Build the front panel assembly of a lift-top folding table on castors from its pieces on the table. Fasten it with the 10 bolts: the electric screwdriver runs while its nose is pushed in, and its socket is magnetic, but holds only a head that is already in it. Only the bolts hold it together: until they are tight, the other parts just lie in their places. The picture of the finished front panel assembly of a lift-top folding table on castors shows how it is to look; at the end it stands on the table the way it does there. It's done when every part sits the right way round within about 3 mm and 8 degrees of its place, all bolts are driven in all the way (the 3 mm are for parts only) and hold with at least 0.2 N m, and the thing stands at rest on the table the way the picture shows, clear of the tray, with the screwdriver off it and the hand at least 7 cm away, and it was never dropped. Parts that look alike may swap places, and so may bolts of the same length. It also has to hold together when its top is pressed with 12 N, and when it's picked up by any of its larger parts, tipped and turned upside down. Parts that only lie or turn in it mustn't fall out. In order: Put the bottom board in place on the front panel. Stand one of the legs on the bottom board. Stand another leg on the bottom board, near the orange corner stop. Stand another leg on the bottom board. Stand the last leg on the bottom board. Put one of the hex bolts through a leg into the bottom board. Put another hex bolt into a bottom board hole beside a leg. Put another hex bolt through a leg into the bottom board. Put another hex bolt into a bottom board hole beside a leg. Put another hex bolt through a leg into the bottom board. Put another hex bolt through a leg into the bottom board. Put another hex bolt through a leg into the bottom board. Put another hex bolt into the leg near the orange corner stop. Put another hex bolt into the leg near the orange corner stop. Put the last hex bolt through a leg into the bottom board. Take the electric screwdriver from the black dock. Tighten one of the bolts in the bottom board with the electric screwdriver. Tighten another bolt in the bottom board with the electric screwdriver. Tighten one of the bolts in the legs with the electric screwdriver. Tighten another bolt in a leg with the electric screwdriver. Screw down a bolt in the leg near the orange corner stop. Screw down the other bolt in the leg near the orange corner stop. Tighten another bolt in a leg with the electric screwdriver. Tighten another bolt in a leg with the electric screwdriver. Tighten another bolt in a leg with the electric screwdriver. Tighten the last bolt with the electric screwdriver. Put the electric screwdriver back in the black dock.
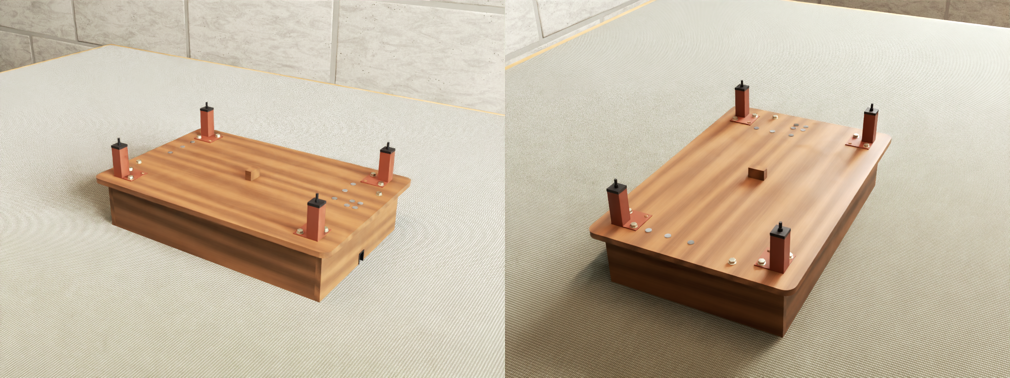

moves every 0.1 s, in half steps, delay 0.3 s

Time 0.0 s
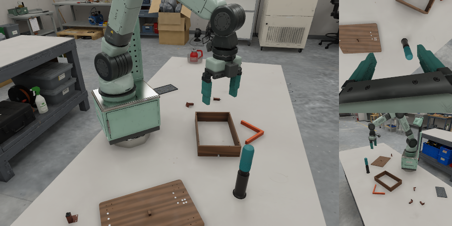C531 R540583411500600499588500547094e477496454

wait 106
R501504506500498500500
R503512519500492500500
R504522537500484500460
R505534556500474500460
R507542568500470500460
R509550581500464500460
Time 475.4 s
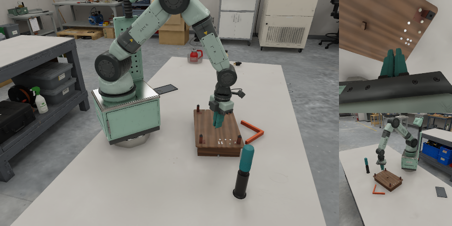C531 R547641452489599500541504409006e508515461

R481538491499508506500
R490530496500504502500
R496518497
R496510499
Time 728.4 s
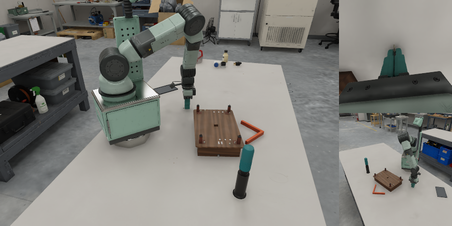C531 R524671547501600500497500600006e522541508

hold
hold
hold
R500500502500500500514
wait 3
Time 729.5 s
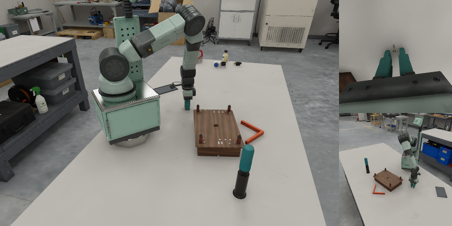C531 R524672547501600500497500600020e522541508

R496486499498502536500
R494488501499500546500
R492490501500500553500
R490492500499500555500
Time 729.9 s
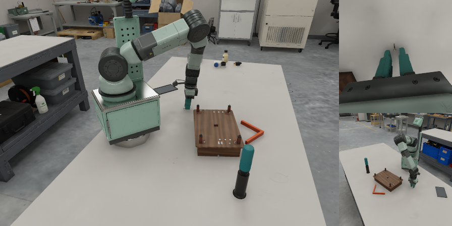C531 R524669547482598498497501600020e529549496

R492494501499500555500
R492496501499500555500
R492498501497500554500e502600511
R494500501498500550500
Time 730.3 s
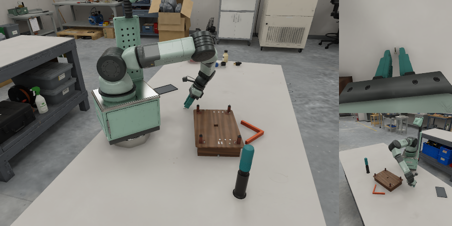C531 R522667547444583498497500600020e534568487

R496504501497500544500
R498506500498500538500
R498506500499500532500
R498504500498500524500
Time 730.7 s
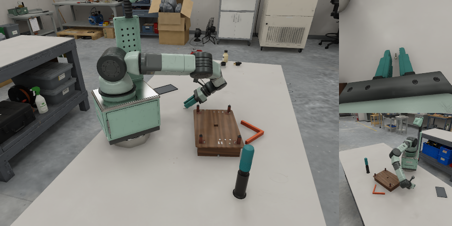C531 R521667547417556498498500600020e533588491

R500504500497498516500
R500502500498498510500
hold
R500502500500500502500
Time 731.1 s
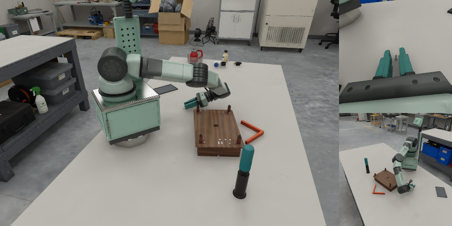C531 R521667547408539498497500600020e530600498

hold
hold
hold
hold
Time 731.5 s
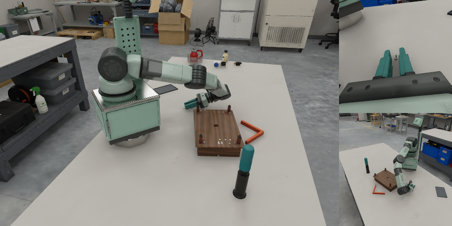C531 R521668547407537497497500600020e529602499

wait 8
R500500500500502500500
R496502499500508500500
R494504497500514500500
R496502497500510500500
R498502500502504500500
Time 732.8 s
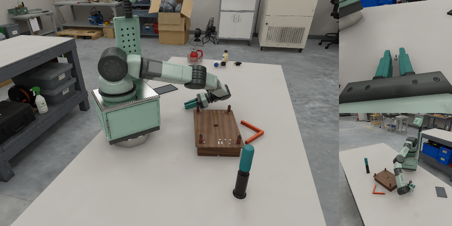C531 R520668547407537500500500600020e530601497

R500502500
R500504500
hold
R500502500
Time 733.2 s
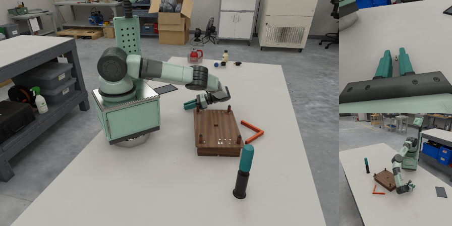C531 R520668547407537505505499600020e531601494

R500500500
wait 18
R500500500500500500480
hold
hold
hold
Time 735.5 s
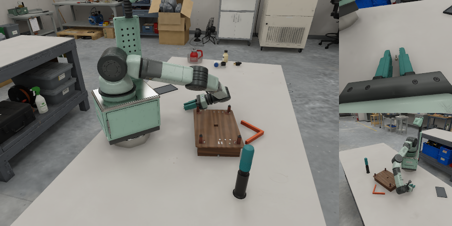C531 R520669547407537504504499600020e530601494

hold
hold
hold
hold
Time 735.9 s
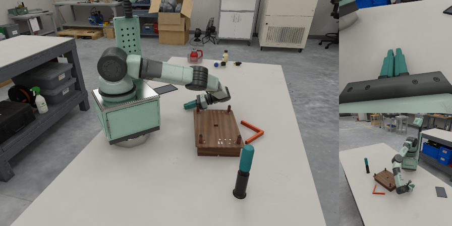C531 R520669547407537504504499600006e530601494

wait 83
R500496500
R500480498
R497462493501496496500
R491448482500490488500
R481444469501482480500
R474456451503470468500
R472472437505462456500e506386461
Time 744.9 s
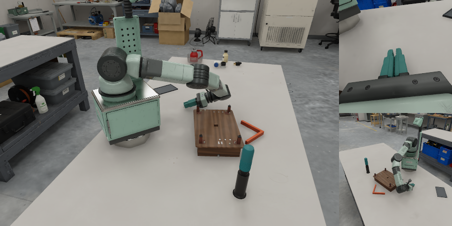C531 R519663546408539502502499600006e533592490

R483480432508458451500
R494480436512456451500
R506482440516458454500
R514480439520458453500e475400457
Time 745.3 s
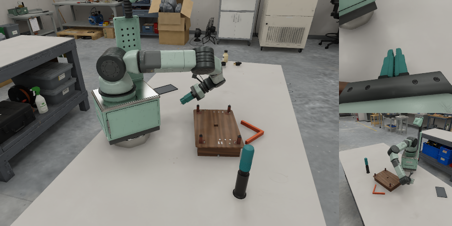C531 R514655534424563484478499598006e534567481

R521478443524458455500
R529476446527456456500
R537474449531456456500
R542474452533458461500e448428419
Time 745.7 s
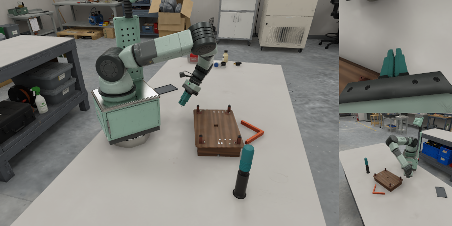C531 R515650521458587474448500586006e529545472

R546474457534460467500
R545480463533464473500
R543496471530470479500
R539514482525476484500
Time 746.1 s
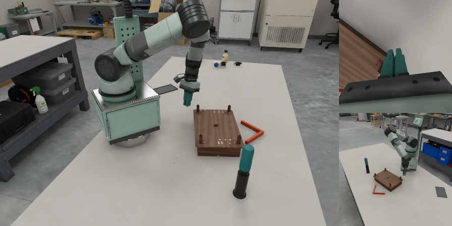C531 R524645510495599490423503564006e518529455

R530532491516486488500
R516538499507494495500
R508530503502498498500
R504522503
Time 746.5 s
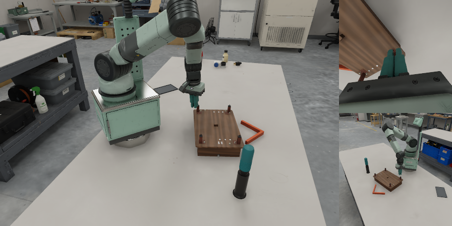C531 R533646504510599511412504547006e513530443

R502512500
R500506500
hold
hold
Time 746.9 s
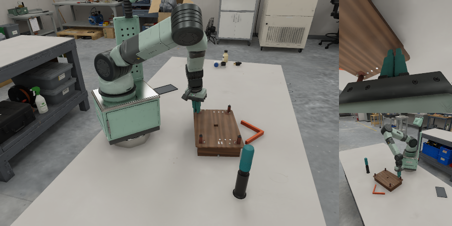C531 R534652505511599513411504546006e516535443

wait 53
R500502502
R499502504
R500502502
R500504500
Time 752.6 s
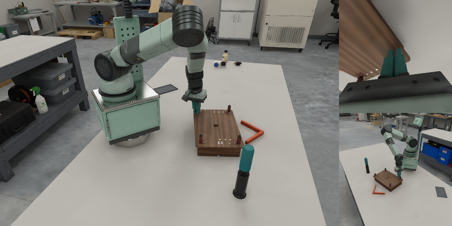C531 R534652505511599513411504546006e516535443

hold
R500502500
R500502500
R500502500
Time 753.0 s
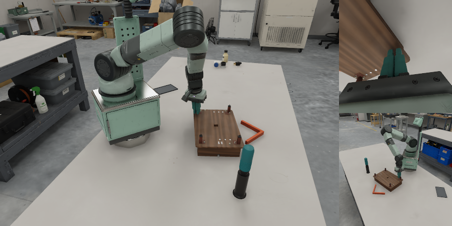C531 R534653505511599513411504546006e517536443

R500502500
R500504500
R500504500
R500504500
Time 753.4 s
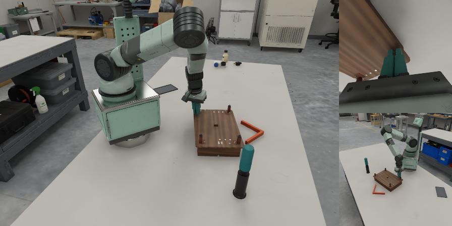C531 R534653505511599513411504546006e517536443

R500506500
R500506500
R500504500
R500504500
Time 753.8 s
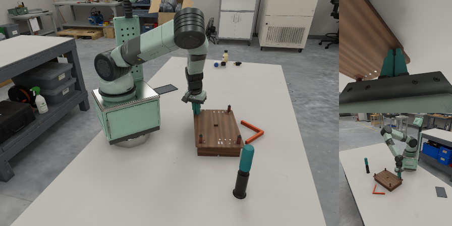C531 R534654505511599513411504546006e517537443

hold
R500500500
hold
hold
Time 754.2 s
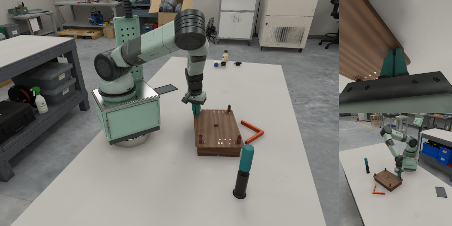C531 R534655505511599513411504546006e518538443

hold
hold
hold
hold
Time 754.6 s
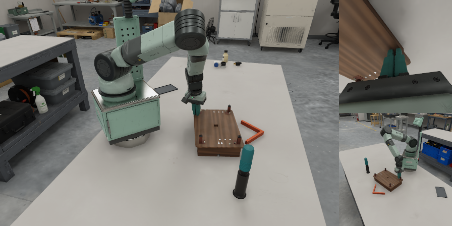C531 R534655505511599513411504546006e518538443

hold
hold
hold
hold
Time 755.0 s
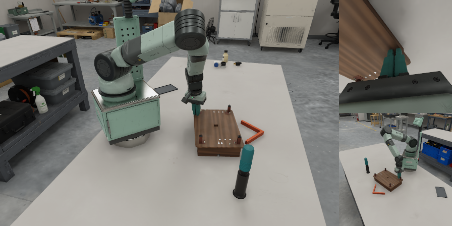C531 R534655505511599513411504546006e518538443

hold
R500500500500500500515
R500500500500500498508
hold
hold
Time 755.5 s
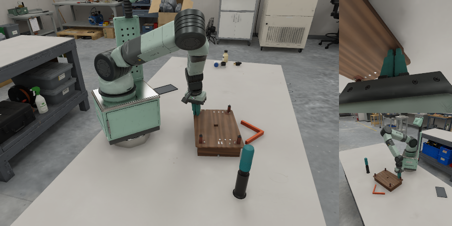C531 R534655505511599513411504546009e518538443

R500498498
R500484498
R498470498
R497468495
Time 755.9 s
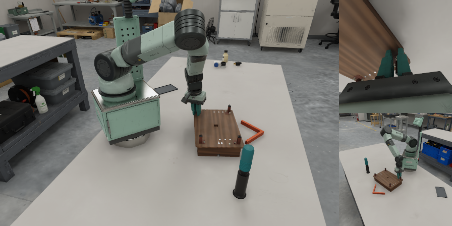C531 R534655505512598513411505546014e518538443

R495472493500498502500
R497482495
R500494498500500500500
hold
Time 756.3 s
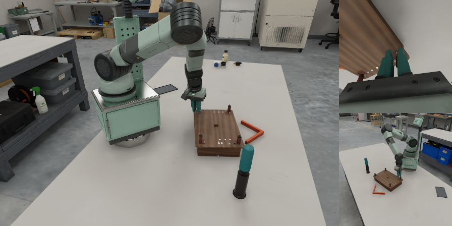C531 R533649504511599513411505545014e514531443

hold
hold
hold
hold
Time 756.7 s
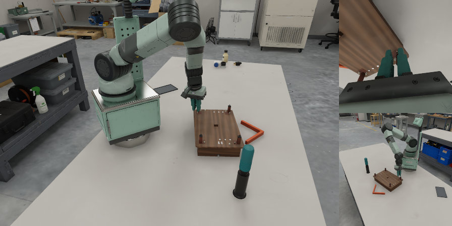C531 R533648504511599513411505545014e513530442

hold
hold
hold
hold
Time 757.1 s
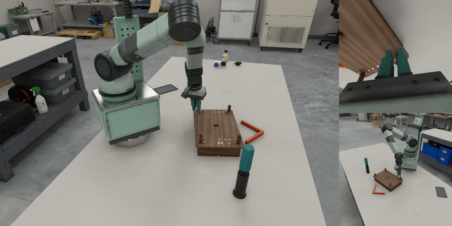C531 R533648504511599513411505545014e513530442

hold
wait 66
R500484498
R501464496500502500500
R505444485500506500500
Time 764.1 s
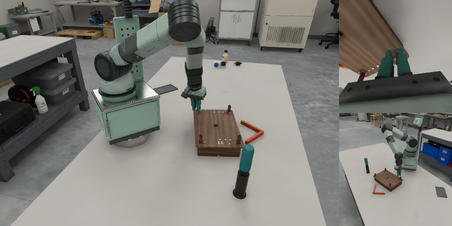C531 R533648504511599513411505545014e513530442

R509428471498512500500e443448477
R513420456498520502500
R516420440498526502540
R520428428500532502540
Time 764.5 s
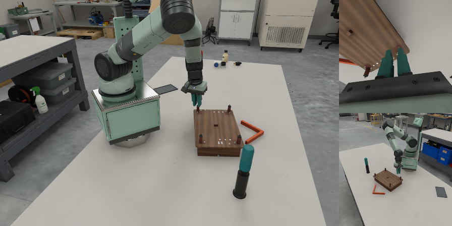C531 R534636500513599511413505550014e504521440

R524440417499538504540e433474463
R528456405497542506538
R529470399497544506500
R530484393497546504500e466500472
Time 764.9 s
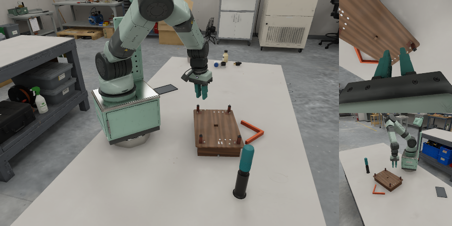C531 R538620485513599507428504569037e488512432

R529494395497546504500
R530496393499548504500
R527494395499546504500
R528492393499548504500e492516476
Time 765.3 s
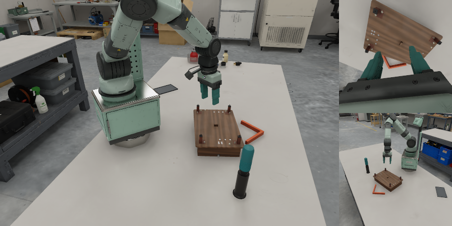C531 R545615461511599502456503590061e480511427

R529490399499546504500
R529488395499546506500
R527486395499546506500
R527490399499544504500e507526479
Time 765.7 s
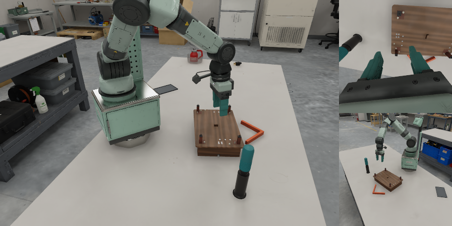C531 R551614438508600499490502600061e478514422

R527494395502546502500
R526498403502544502500
R527500411501542504500
R522502425502536502500
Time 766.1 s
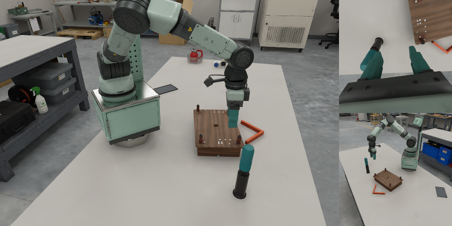C531 R556611418504600498521502598061e479518418

R519504432500530502500
R514504450500522502500
R510504465500514500500
R506502479500508500500
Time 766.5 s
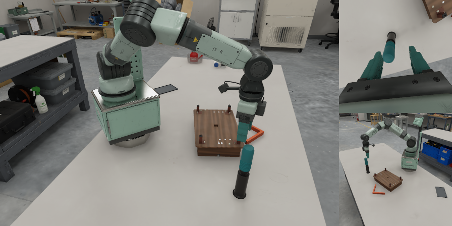C531 R561611399501600499549501587061e484526415

R503502492500504500500
hold
hold
hold
